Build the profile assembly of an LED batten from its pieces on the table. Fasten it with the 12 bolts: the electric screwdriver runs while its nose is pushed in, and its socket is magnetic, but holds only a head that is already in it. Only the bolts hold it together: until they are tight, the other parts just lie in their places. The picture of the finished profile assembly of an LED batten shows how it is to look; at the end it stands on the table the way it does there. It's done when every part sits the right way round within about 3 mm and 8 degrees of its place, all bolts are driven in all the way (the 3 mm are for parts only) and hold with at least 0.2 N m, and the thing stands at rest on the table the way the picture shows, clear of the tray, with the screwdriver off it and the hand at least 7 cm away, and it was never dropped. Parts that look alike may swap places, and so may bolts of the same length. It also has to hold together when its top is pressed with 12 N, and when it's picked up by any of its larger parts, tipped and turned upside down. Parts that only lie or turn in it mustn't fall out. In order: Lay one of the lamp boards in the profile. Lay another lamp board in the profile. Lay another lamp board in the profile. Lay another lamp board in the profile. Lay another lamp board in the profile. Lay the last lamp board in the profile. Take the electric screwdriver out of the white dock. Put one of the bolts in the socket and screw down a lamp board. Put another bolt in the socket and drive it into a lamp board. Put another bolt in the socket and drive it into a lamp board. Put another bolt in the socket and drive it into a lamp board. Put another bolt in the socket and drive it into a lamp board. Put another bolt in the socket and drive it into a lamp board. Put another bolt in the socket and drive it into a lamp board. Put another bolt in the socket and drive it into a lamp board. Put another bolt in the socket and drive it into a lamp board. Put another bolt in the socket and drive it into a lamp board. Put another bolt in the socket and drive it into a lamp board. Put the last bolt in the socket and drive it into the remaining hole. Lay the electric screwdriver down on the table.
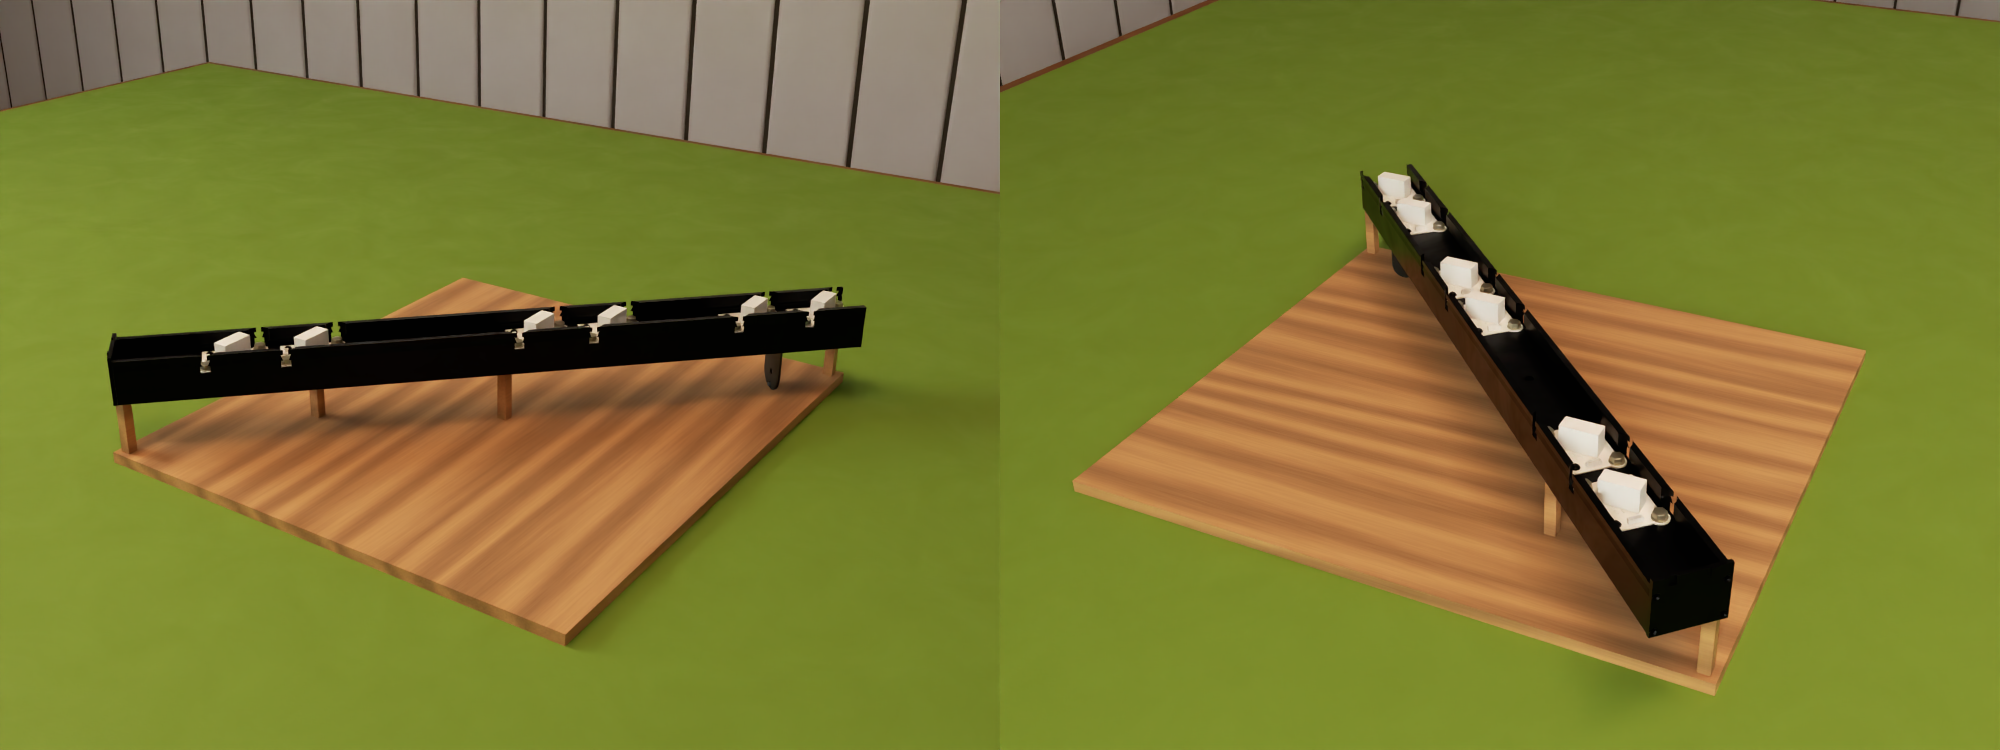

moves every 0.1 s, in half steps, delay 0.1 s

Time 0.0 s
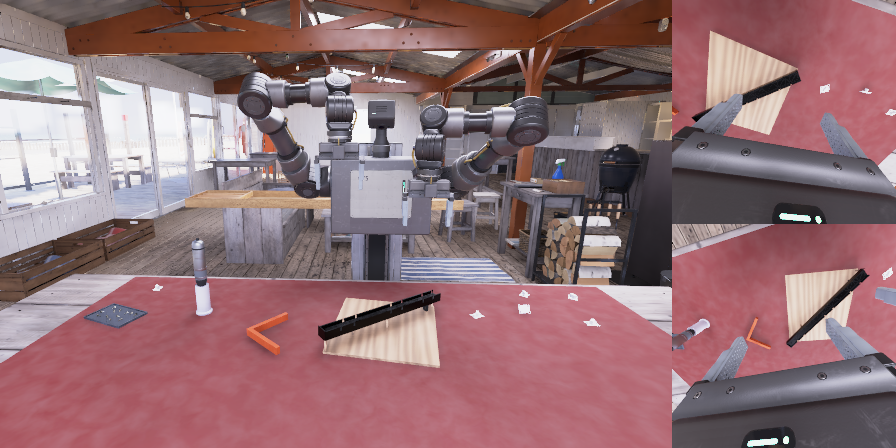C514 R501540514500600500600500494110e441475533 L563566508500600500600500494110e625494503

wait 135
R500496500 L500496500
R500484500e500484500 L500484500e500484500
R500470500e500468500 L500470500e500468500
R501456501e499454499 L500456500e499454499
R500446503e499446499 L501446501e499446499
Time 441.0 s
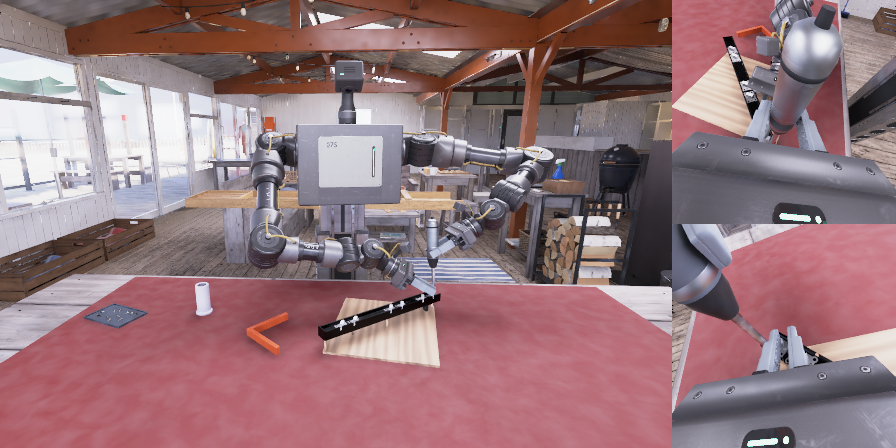C514 R572616504586547479477500403011e449579498 L568589514415553493497509600036e666528564

L497500506
L498500504
hold
L500502503
hold
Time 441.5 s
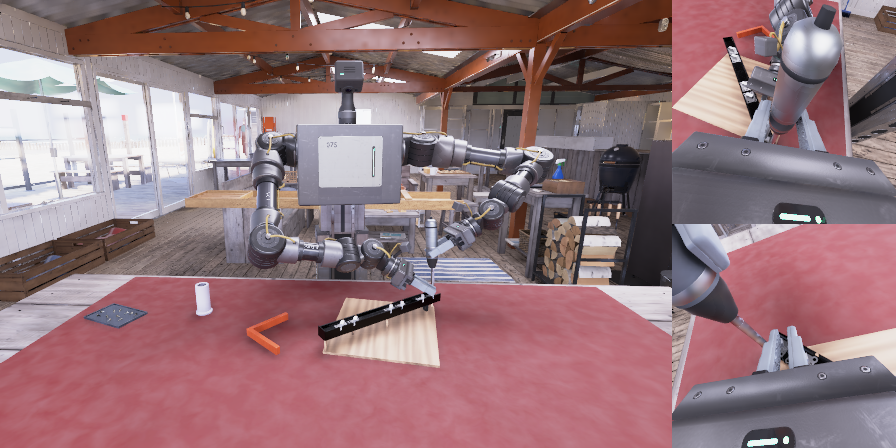C514 R572616504586547479477500403011e449579498 L568590515415553492497510599036e666528564

L501502501
L501500499
L505500493507500502500
L511500488510500505500
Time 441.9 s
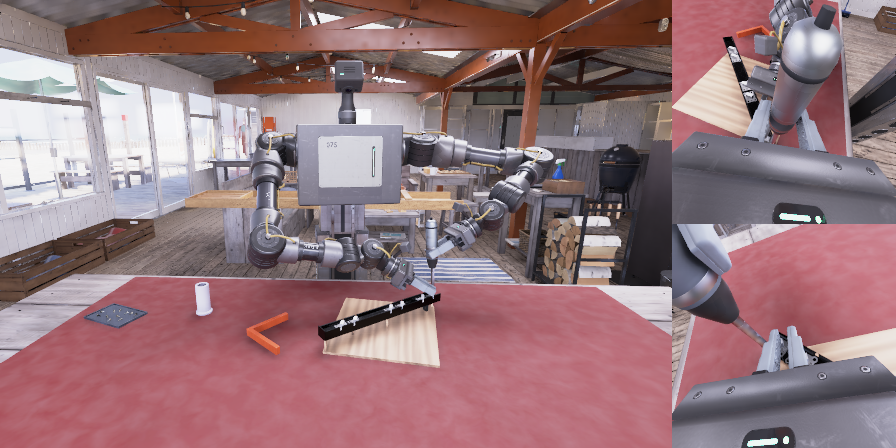C514 R572616504586547479477500403011e449579498 L568590514415553493497510599036e666528564

L509500489508500503500
L505500493504500502500
hold
L501498501
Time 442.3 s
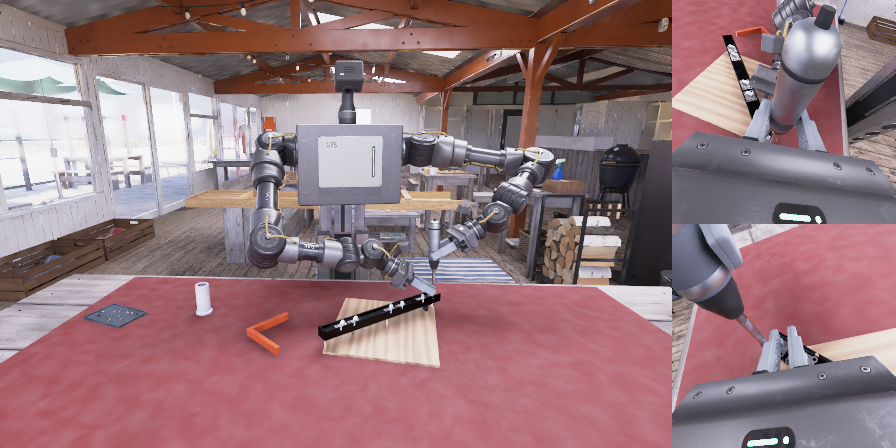C514 R572616504586547479477500403011e449579498 L569590513414551495497505600036e665528563

hold
R500510500
L500500500
hold
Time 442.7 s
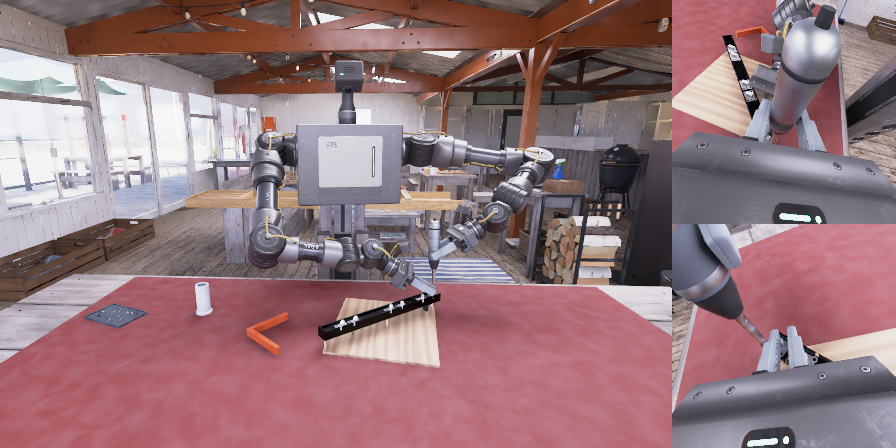C514 R572616504586547479477500403011e450579498 L569590513414551495497505600036e665528563

R497510500
hold
hold
hold
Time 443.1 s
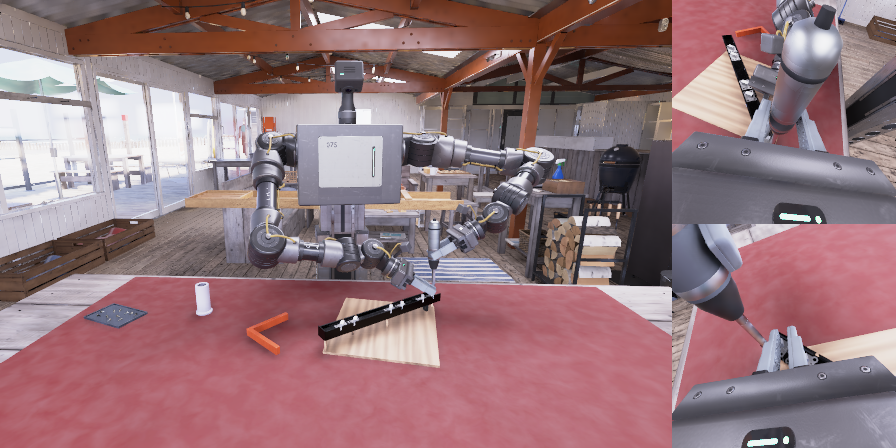C514 R572616504586547479477500403011e449578498 L569590513414551495497505600036e665528563

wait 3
L501498501
L500498503
hold
L500500503
L500500503
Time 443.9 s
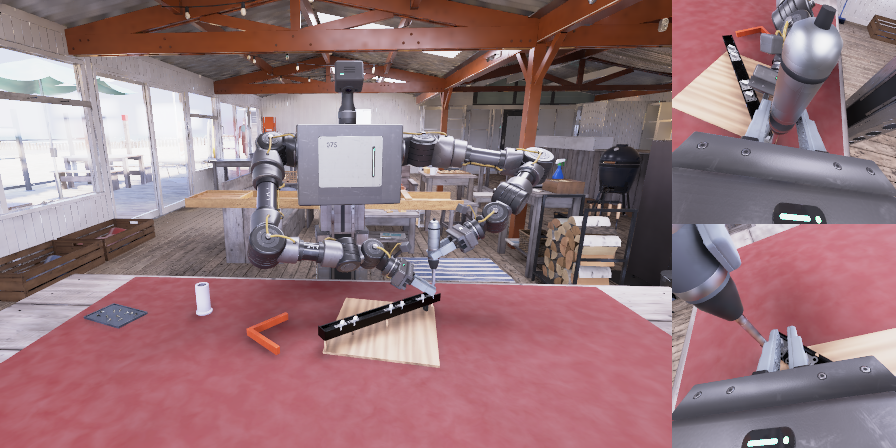C514 R572616504586547479477500403011e449578498 L569590513414551495497506600036e665528563

L500498500500500500500
hold
hold
hold
hold
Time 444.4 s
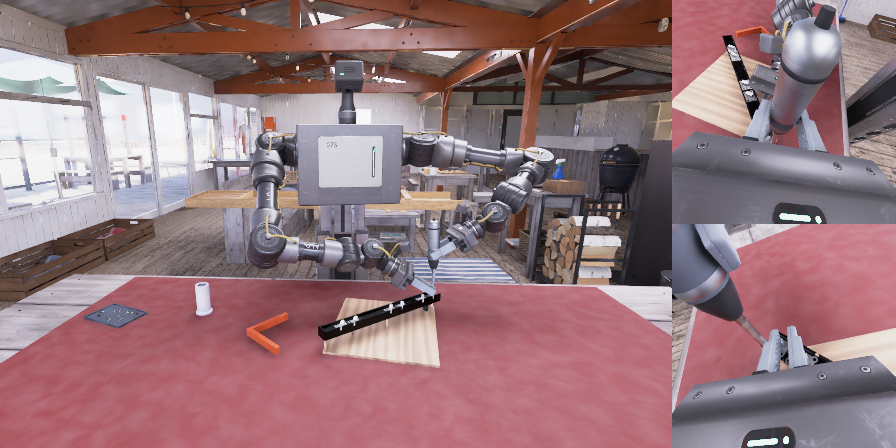C514 R572616504586547479477500403011e449578498 L569590513414551495497506600036e665528563

hold
L500500500503500500500
hold
L499500501
L497500503
L497502503
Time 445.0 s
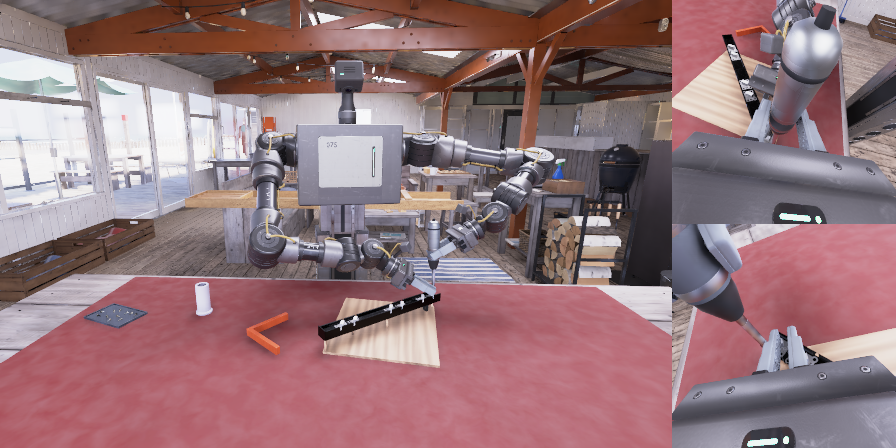C514 R572616504586547479477500403011e449578498 L569590513415552495497506600036e665528563

hold
L501502501
L501502499506500503500
L505500493507500505500
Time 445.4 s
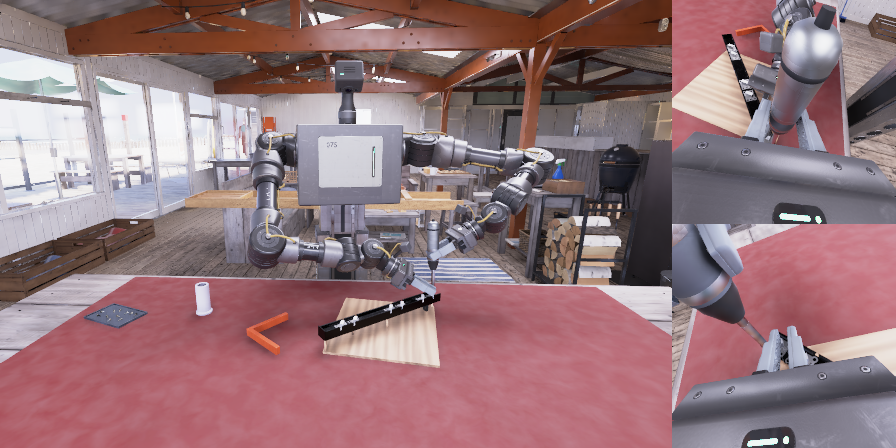C514 R572616504586547479477500403011e449578498 L569591513414551495497505600036e665529563

L506500492508500506500
L508500490508500506500
L505500493506500503500
hold
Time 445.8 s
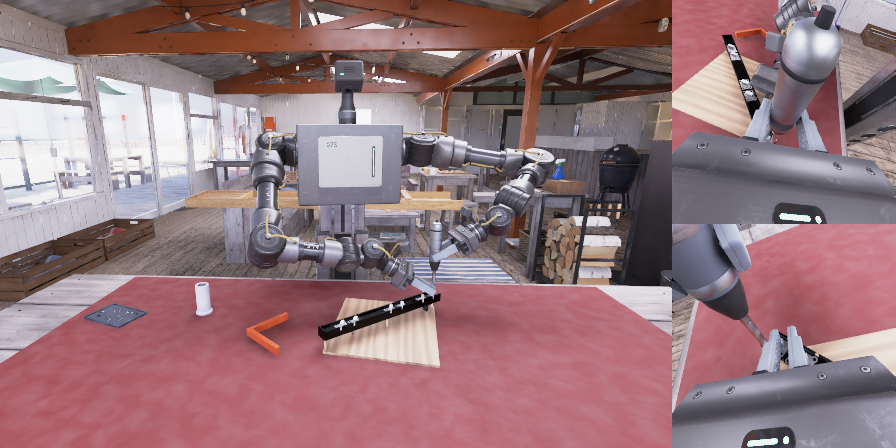C514 R572616504586547479477500403011e449578498 L570591512412548497497500600036e665529561

hold
hold
hold
R499512499
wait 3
L501502499
L501504499
hold
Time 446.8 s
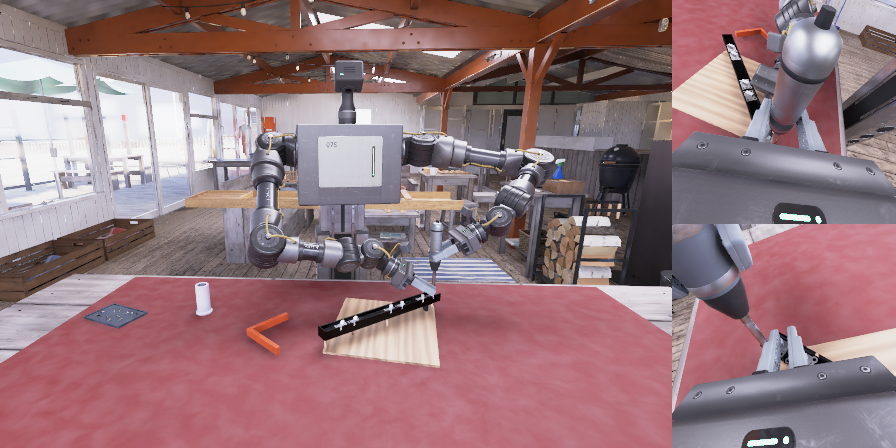C514 R572616504586547479477500403011e449578498 L570591512412548497497500600036e665529561

L501504499
L501504499
L501506499
hold
hold
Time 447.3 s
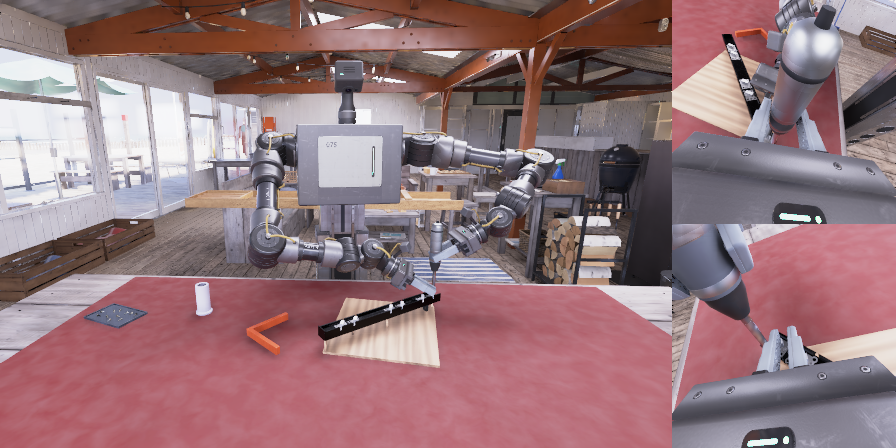C514 R572616504586547479477500403011e449579498 L570591512412548497497500600036e665529561

hold
hold
hold
L501506499
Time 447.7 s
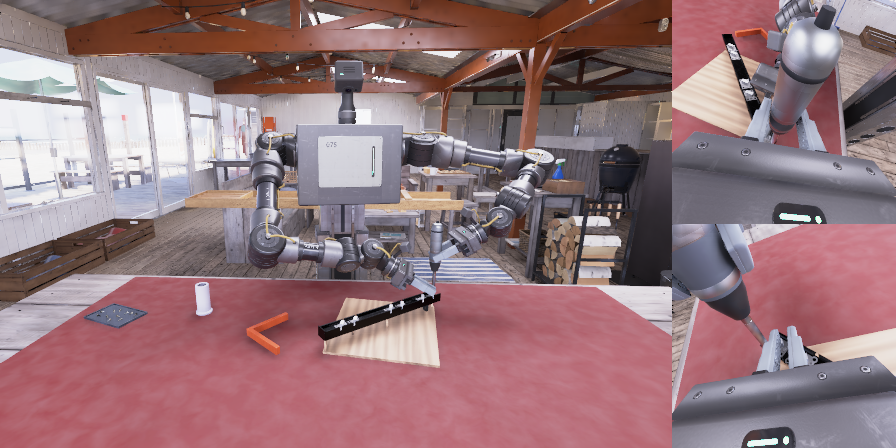C514 R572616504586547479477500403011e449579498 L570591512412548497497500600036e665529561

hold
hold
hold
hold
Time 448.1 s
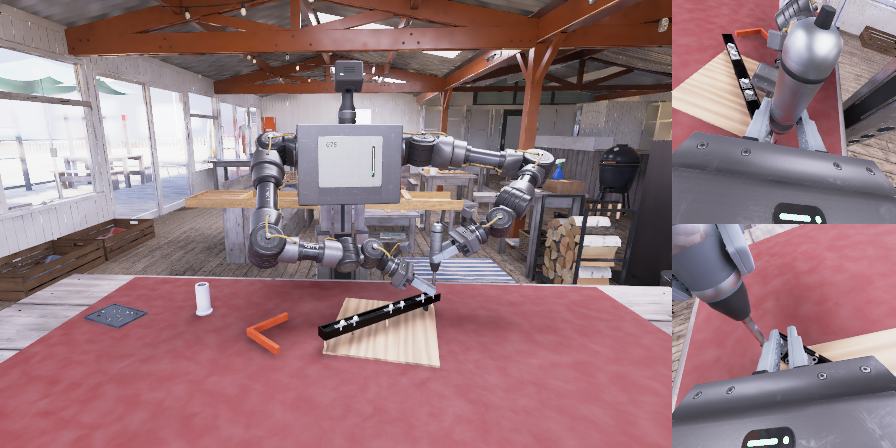C514 R572616504586547479477500403011e449579498 L570592512412548497497500600036e665530561

hold
hold
L501506499
hold
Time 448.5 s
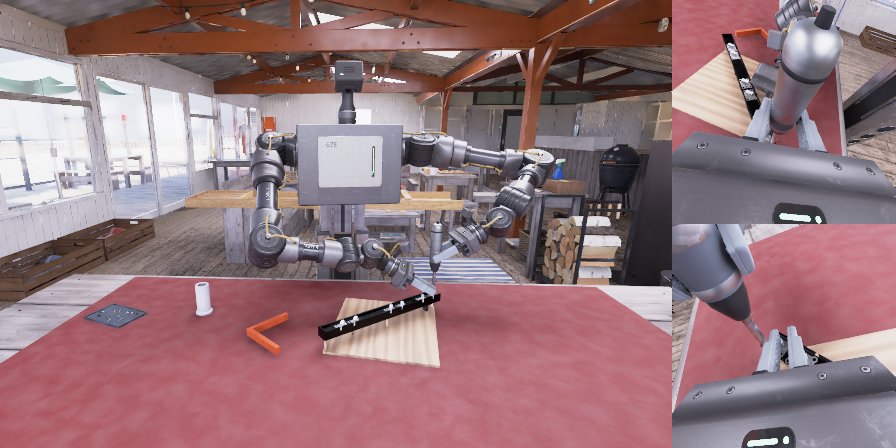C514 R572616504586547479477500403011e449579498 L570592512412548497497500600036e665530561

hold
hold
hold
hold
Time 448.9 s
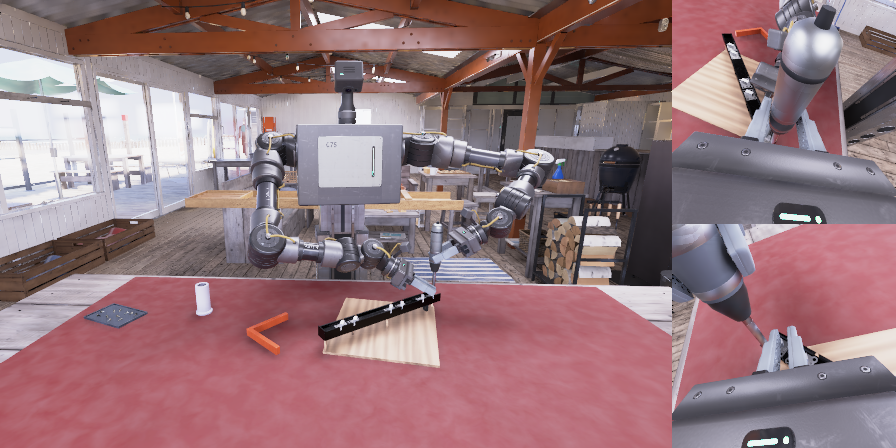C514 R572616504586547479477500403011e449579498 L570592512412548497497500600036e665530561

hold
L501506499
hold
hold
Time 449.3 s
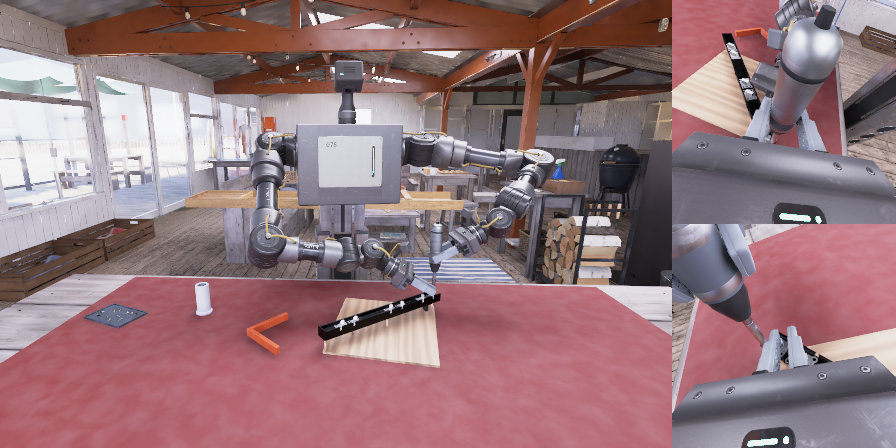C514 R572616504586547479477500403011e449579498 L570592512412548497497500600036e665530561

hold
hold
Le493560525
hold
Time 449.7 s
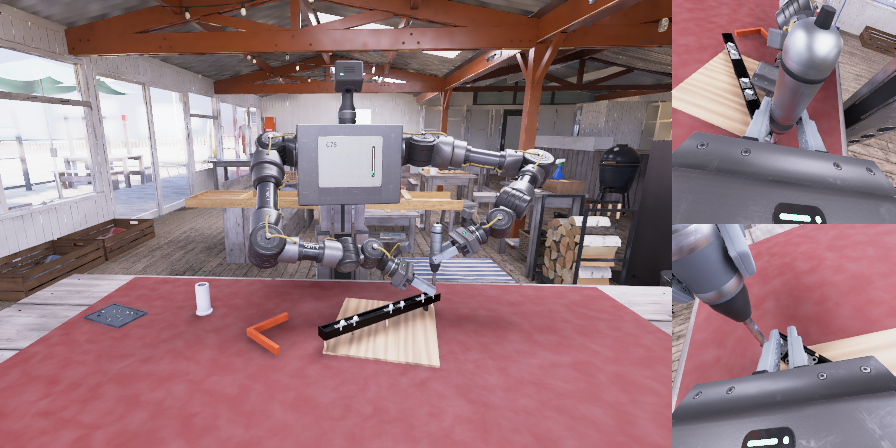C514 R572616504586547479477500403011e449578498 L570592511413549498497500600036e665532561

L503506500
hold
hold
hold
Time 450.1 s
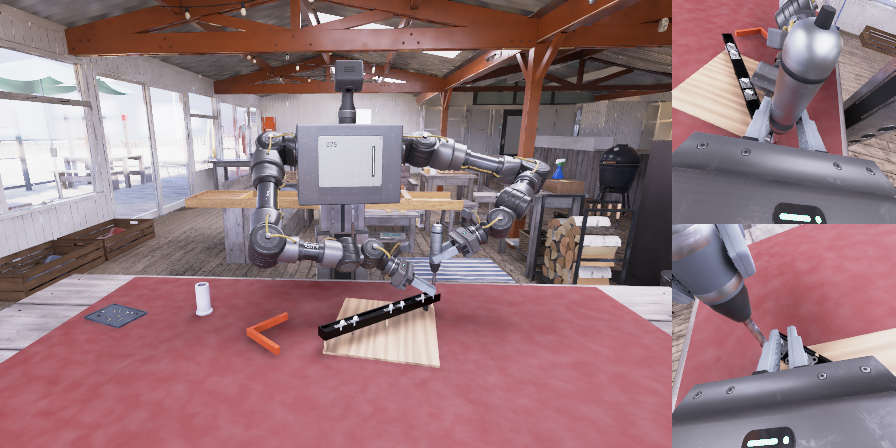C514 R572616504586547479477500403011e449578498 L570592512412548497497500600036e664537565

L501506499
hold
L501506499
hold
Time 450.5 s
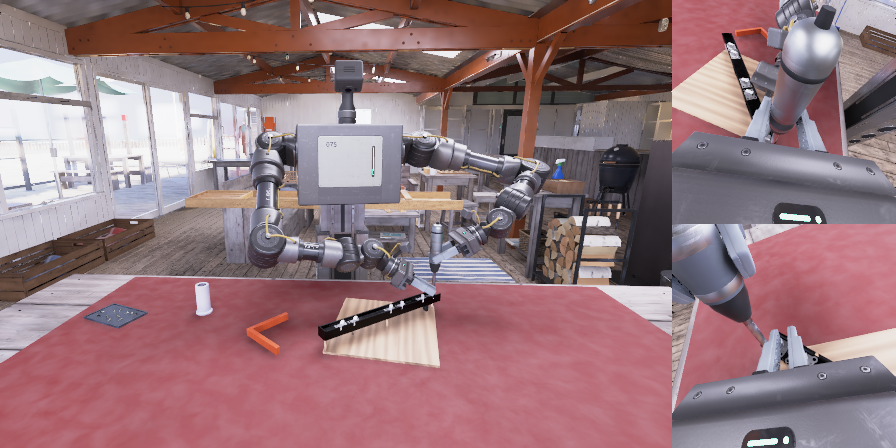C514 R572616504586547479477500403011e449578498 L570592512412548497497500600036e664537565

L501506499501500499500
hold
L501504499
L501500499
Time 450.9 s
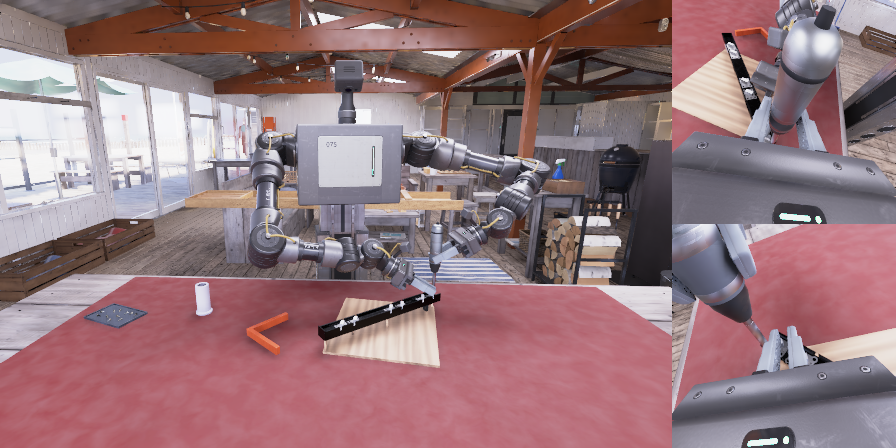C514 R572616504586547479477500403011e449578498 L570592512412548497497500600036e664537564

L501496499
L501496499
hold
L501504499
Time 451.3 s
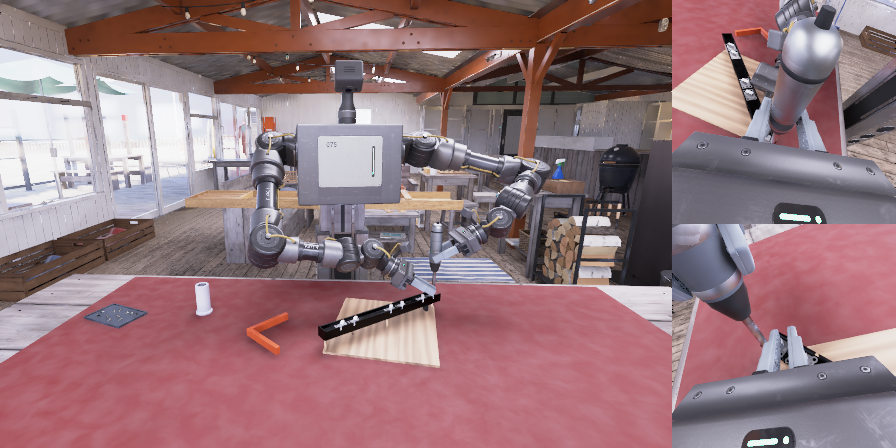C514 R572616504586547479477500403011e449578498 L570592511412548498497500600036e664537564

L501508499
L501510499
L501510499
hold
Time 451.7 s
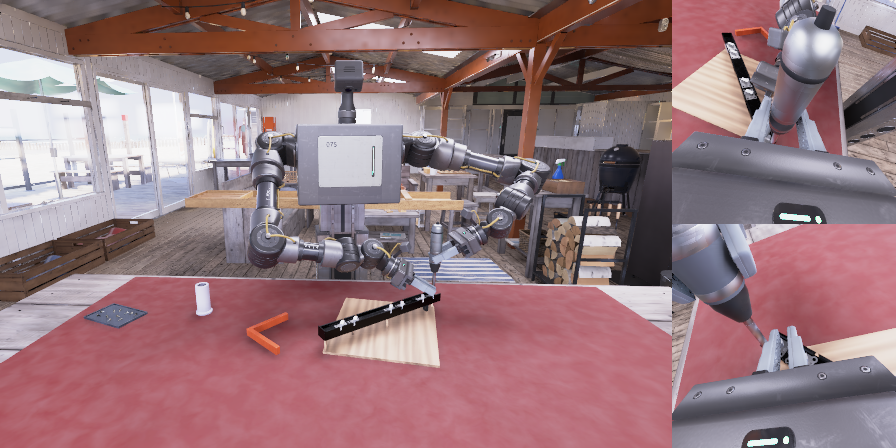C514 R572616504586547479477500403011e449578498 L570592511412548497496500600036e664537564

hold
hold
hold
hold
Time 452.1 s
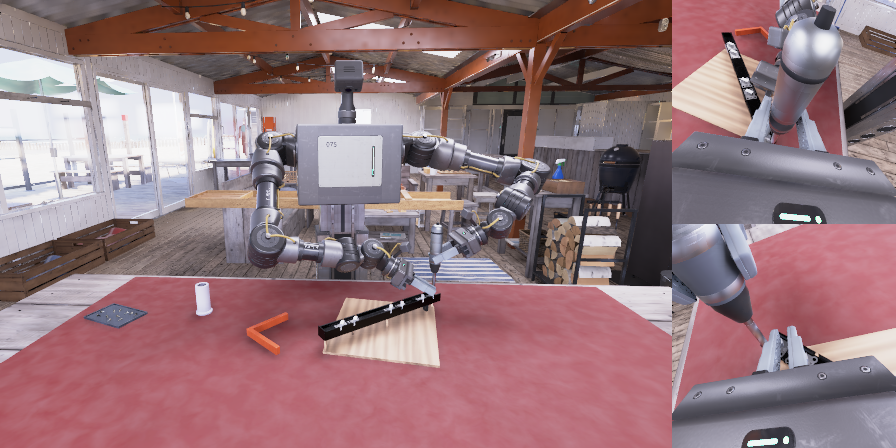C514 R572616504586547479477500403011e449578498 L570592511412548498497500600036e664537564

L501500499
L501492499
L501484499
L501480499
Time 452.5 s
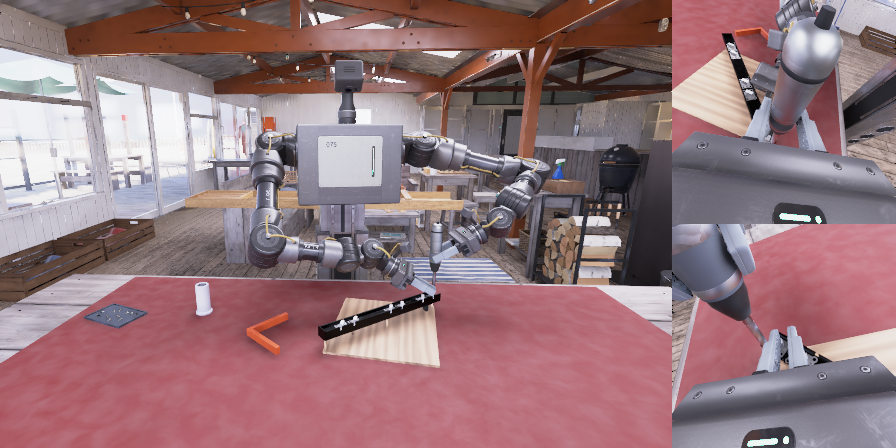C514 R572616504586547479477500403011e449578498 L570591511412548498497500600036e664537564

L503478500
hold
hold
hold
